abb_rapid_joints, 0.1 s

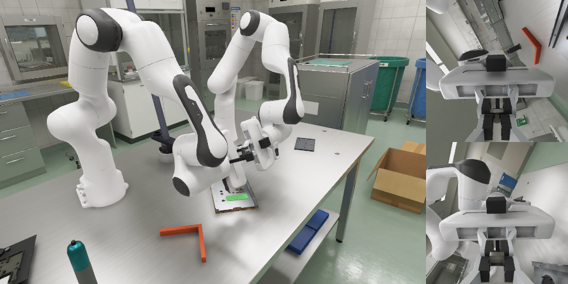R joints 26 22 -4 139 110 84 -96, 461 -9 174, 0 100 -1, 41 -1 -91, 16. L joints -21 30 41 137 100 67 -101, 466 15 176, 0 -100 1, 44 -1 -90, 9. Camera 964 -655 585, -64 65 -41, 73 69 -5
T_ROB_R: MoveAbsJ [25.6,22.4,-4.2,138.6,110.3,83.8,-95.8], vmax, fine, tool0;
T_ROB_R: g_MoveTo 15.5;
T_ROB_L: MoveAbsJ [-21.3,30.2,41.4,137.2,99.9,67.0,-101.4], vmax, fine, tool0;
T_ROB_L: g_MoveTo 8.7;

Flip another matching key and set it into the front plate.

T_ROB_R: g_MoveTo 0.4;
T_ROB_L: g_MoveTo 23.7;
